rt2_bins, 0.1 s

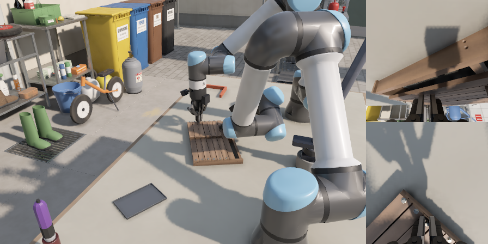R 488 -143 814, -3 -6 -100, -34 -94 7, 6. L 360 -110 811, 71 -20 -68, 26 96 -1, 8. Camera 72 1046 1454, 34 -82 -47, -93 -38 -2

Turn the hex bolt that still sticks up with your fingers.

0 128 128 128 128 128 128 255 128 128 128 128 128 128 230
